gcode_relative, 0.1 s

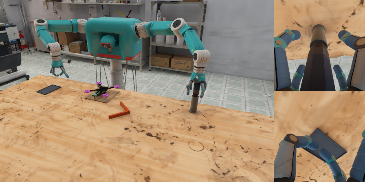R 414 -261 99, 0 0 -100, 98 -17 0, 7, tips 0 -10 111, 97 0 108, 0 10 111, -96 0 109. L 380 727 135, -1 0 -100, 66 -75 0, 90, tips 0 52 123, 52 0 123, 0 -51 123, -52 0 123. Base. Camera 1450 790 635, -83 -34 -44, -38 93 0

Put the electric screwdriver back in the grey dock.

T1 G91 G1 X0.0 Y0.0 Z0.0 A0.0 B0.0 C0.0 S7.4
T2 G91 G1 X-0.3 Y0.7 Z6.6 A0.0 B0.0 C0.0 S90.2
